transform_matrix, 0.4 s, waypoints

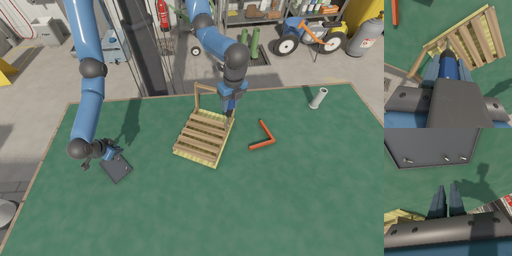R 443 -398 70, -29 38 -88, -89 -44 11, 11. L 631 67 241, -1 0 -100, -14 -99 0, 34. Base. Camera 994 -290 802, -52 26 -81, 53 85 -6
right matrix: 0.345 -0.891 -0.293 0.443 -0.815 -0.440 0.377 -0.398 -0.465 0.109 -0.879 0.070; gripper: 0.011
left matrix: 0.990 -0.137 -0.012 0.631 -0.137 -0.991 0.001 0.067 -0.012 0.001 -1.000 0.241; gripper: 0.034
base: 0.000 0.000 0.000

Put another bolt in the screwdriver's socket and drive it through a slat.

right matrix: 0.614 -0.721 -0.322 0.438 -0.639 -0.693 0.334 -0.419 -0.464 0.000 -0.886 0.058
left matrix: 0.990 -0.137 -0.012 0.631 -0.137 -0.991 0.001 0.067 -0.012 0.001 -1.000 0.242; gripper: 0.023
